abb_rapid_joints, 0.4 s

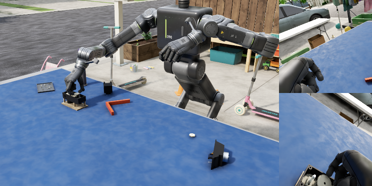R joints 53 32 -45 76 40 -59 31, 646 -220 826, 6 14 -99, 100 1 6, 16, tips 17 25 106, 17 68 108, 6 44 69, -10 41 61, -21 40 55. L joints 69 72 -51 115 87 -54 31, 481 238 1053, 9 -42 -90, -94 26 -21, 26, tips 16 -18 106, 16 -75 108, 7 -43 74, -10 -40 66, -21 -39 59. Torso joints 271. Base. Camera 1510 984 1423, -69 -61 -38, -66 75 0
T_ROB_R: MoveAbsJ [53.2,32.2,-45.0,75.6,40.0,-59.3,31.3], vmax, fine, tool0;
T_ROB_R: g_MoveTo 16.3;
T_ROB_R: Set_thumb [17.3,24.7,106.5];
T_ROB_R: Set_index [17.0,68.3,108.1];
T_ROB_R: Set_middle [6.1,43.6,68.6];
T_ROB_R: Set_ring [-9.7,40.9,61.0];
T_ROB_R: Set_little [-21.3,40.3,55.3];
T_ROB_L: MoveAbsJ [68.8,72.4,-51.0,115.1,87.3,-53.7,30.8], vmax, fine, tool0;
T_ROB_L: g_MoveTo 26.1;
T_ROB_L: Set_thumb [16.1,-18.3,106.5];
T_ROB_L: Set_index [16.2,-75.2,107.9];
T_ROB_L: Set_middle [6.5,-43.5,74.0];
T_ROB_L: Set_ring [-10.1,-40.4,65.8];
T_ROB_L: Set_little [-21.1,-39.2,59.3];
Set_torso [271.2];
Set_base [0.0,0.0,0.0];

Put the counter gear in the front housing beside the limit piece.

T_ROB_R: MoveAbsJ [53.0,32.2,-45.1,75.6,39.8,-59.2,31.5], vmax, fine, tool0;
T_ROB_R: g_MoveTo 14.0;
T_ROB_R: Set_thumb [16.9,25.2,105.8];
T_ROB_R: Set_index [17.9,65.5,106.6];
T_ROB_R: Set_middle [6.1,43.6,68.5];
T_ROB_R: Set_ring [-9.8,41.0,61.1];
T_ROB_R: Set_little [-21.0,40.2,55.2];
T_ROB_L: Set_thumb [16.0,-18.2,106.5];
T_ROB_L: Set_index [16.0,-75.2,107.8];
T_ROB_L: Set_middle [6.5,-43.5,74.1];
T_ROB_L: Set_ring [-10.2,-40.4,65.9];
T_ROB_L: Set_little [-21.5,-39.3,58.7];
Set_base [-0.1,0.0,0.0];
